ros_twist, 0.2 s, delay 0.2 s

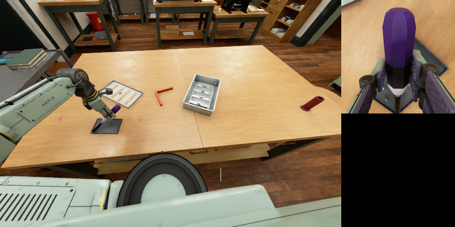R 630 269 826, 5 -8 -100, -85 -53 0, 30. Base. Head -8 54. Camera 228 -10 1326, 58 -8 -81, -14 -99 0

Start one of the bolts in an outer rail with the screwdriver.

twist: {linear: {x: -0.070, y: -0.029, z: -0.003}, angular: {x: 0.02, y: -0.01, z: -0.56}}
gripper: {position: 0.000}
cmd_vel: {linear: {x: 0.000, y: 0.000}, angular: {z: 0.00}}
head: {pan: 0.00, tilt: 0.00}
